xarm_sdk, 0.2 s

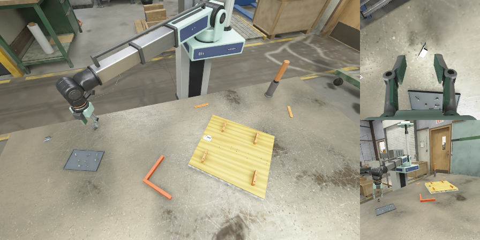R 436 -734 54, -12 -9 -99, 35 93 -13, 49. Base. Camera 1029 -439 670, -61 16 -77, 26 96 -1
arm.set_servo_cartesian([436.4, -733.6, 53.9, -172.4, -4.7, 158.4])
arm.set_gripper_position(433)
base.move(0.0, 0.0, 0.0)

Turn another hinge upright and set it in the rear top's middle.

arm.set_servo_cartesian([438.0, -730.8, 51.9, -169.4, -12.4, 177.5])
arm.set_gripper_position(435)
